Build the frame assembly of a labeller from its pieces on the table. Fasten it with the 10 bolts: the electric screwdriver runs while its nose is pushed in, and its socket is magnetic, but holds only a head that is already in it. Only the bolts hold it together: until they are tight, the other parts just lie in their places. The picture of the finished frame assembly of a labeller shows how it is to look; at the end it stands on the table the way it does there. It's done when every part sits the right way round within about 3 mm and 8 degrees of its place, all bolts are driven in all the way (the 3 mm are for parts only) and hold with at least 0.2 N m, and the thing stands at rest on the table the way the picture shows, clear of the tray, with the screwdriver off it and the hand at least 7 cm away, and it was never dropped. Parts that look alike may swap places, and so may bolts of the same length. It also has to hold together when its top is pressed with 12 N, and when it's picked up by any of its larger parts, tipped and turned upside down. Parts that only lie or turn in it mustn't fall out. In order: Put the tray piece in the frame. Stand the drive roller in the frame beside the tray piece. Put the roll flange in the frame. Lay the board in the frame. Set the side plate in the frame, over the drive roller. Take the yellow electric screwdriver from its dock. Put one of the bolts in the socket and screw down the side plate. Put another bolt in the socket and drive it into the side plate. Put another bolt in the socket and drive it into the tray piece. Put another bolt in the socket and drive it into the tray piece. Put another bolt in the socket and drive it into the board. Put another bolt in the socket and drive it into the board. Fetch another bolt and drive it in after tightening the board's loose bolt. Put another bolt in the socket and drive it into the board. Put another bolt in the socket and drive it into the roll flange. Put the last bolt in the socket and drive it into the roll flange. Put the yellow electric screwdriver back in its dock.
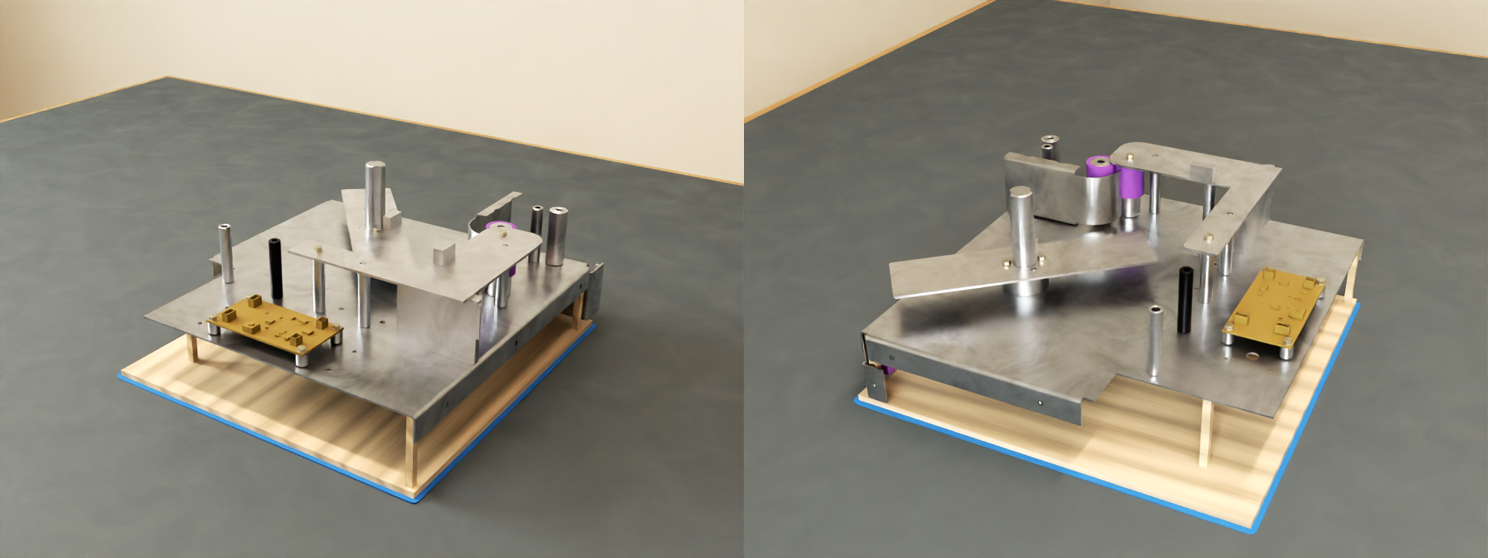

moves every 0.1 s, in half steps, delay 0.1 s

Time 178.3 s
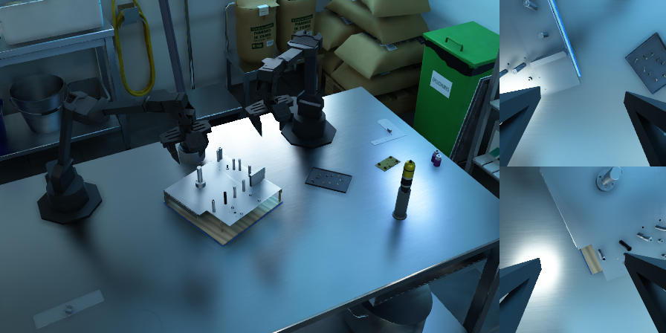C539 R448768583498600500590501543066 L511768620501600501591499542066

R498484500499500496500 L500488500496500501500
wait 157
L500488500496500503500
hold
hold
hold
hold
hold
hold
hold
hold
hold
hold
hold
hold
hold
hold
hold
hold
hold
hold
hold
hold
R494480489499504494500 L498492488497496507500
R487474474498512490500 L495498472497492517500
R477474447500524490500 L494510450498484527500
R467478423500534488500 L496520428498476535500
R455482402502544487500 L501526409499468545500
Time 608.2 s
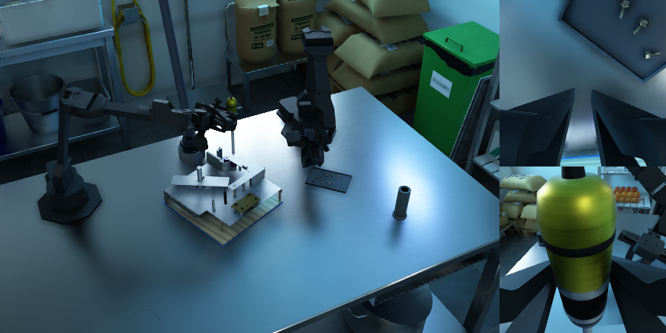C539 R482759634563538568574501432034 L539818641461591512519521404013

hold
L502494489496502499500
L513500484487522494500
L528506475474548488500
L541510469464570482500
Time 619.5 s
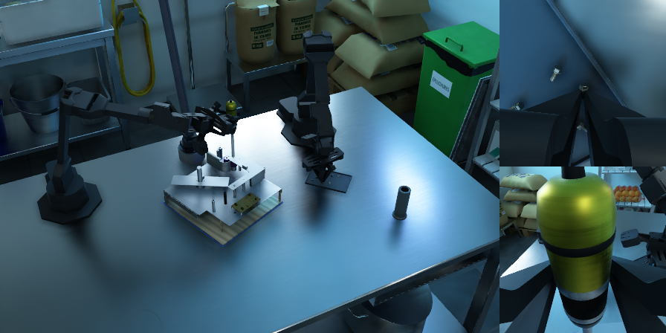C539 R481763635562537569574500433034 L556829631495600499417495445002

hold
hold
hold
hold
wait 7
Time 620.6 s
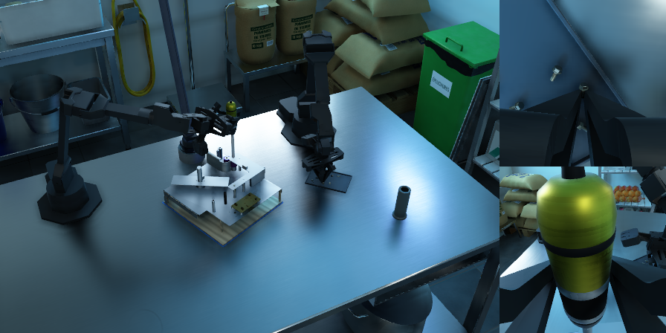C539 R481763635563537569574500433034 L556829631495600499417495445002

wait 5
L503488493
R498480500 L502474489494500499500
R498482500501500496500 L500462488
R498496500502500498500 L498448486492496501500
R500508500500500500500 L494444487494490503500
R500516498500500502500 L485450494497478509500
R500520500499500504500 L474458504504462513500
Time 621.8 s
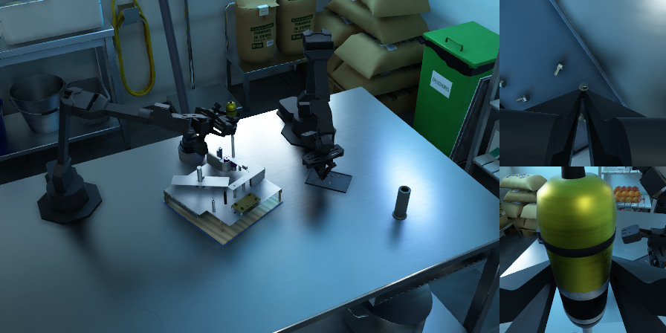C539 R481763635563536569574500433034 L556824631494600499418494443002

R502520498 L462468517511444518500
R500520498 L455476524518432521500
L451476524520424523500
L447476525524422524500
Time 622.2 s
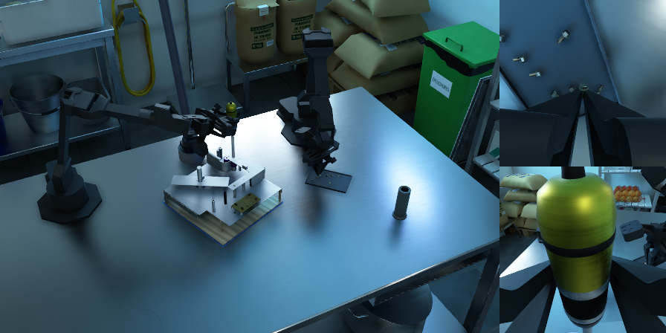C539 R481764635562537569574500433034 L550822634484599505441494419002

L447472523526422524500
L447470521530422523500
R500518498 L447468521532422521500
L447466521534424521500
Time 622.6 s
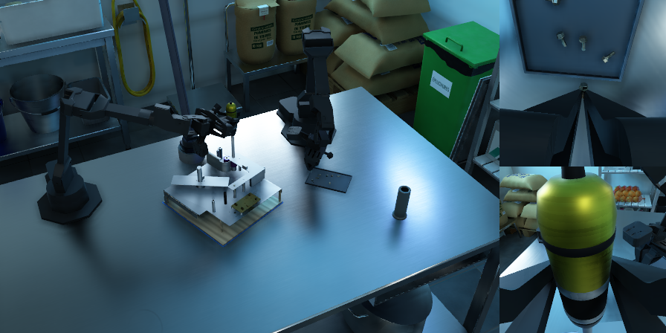C539 R481764635562536569574500433034 L542819639468594511483505402002

L446464519536426520500
L446462517540428522500
L446460515542428521500
R502518498 L446460515546430521500
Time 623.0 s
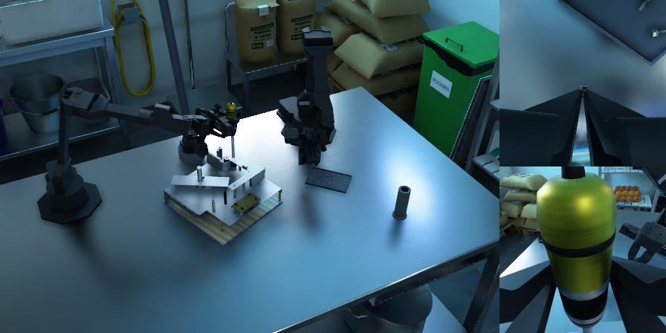C539 R481764635562536569574500433034 L534815642453587515523529407002

L447468513550430520500
L447476511554432519500
L449482509556434519500
R500518498 L450486506558436521500
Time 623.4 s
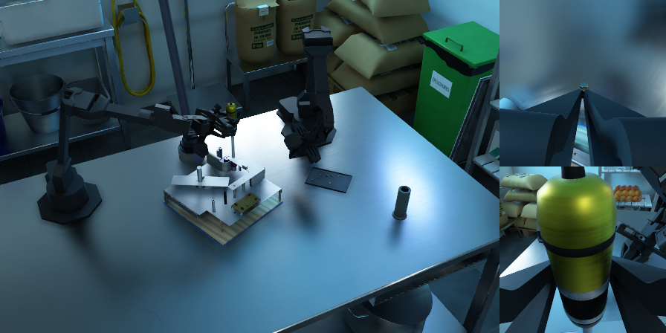C539 R482765635562537569574501433034 L526811644439577517552556435002

L452486504560438520500
L456484501562438518500
L457482499564440518500
L459480497564442520500
